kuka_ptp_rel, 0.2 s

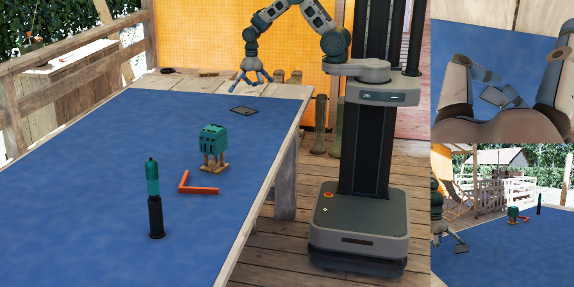R joints 84 15 34 105 0 41 -152, 12 -551 69, -1 0 -100, 61 79 0, 10, tips 0 -15 127, 124 0 138, 0 15 127, -124 0 138. Torso joints 572. Base. Camera 2342 13 823, -87 -28 -40, -30 95 -3

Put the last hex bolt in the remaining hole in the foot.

PTP_REL {A1 -1.09, A2 -0.67, A3 0.12, A4 0.63, A5 0.03, A6 -0.74, A7 -0.26}
GRIP(10.7)
